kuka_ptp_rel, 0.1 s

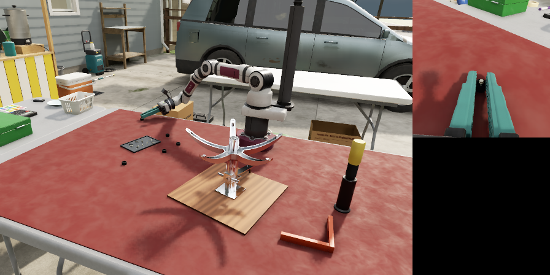R joints 116 83 57 70 76 22, -49 -612 25, 69 -65 -31, -69 -72 -2, 13. Camera 1217 218 557, -86 -32 -40, -36 93 3

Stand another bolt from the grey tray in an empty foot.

; hold
